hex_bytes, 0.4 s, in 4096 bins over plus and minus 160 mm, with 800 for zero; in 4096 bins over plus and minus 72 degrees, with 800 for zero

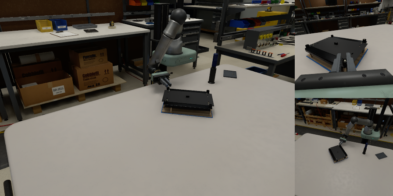R 128 499 1149, 43 15 -89, -90 0 -43, 13. Base. Camera 576, 0 46 89, 100 -1 0

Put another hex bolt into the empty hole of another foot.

9007EA7E580E7F3804E1B800800800
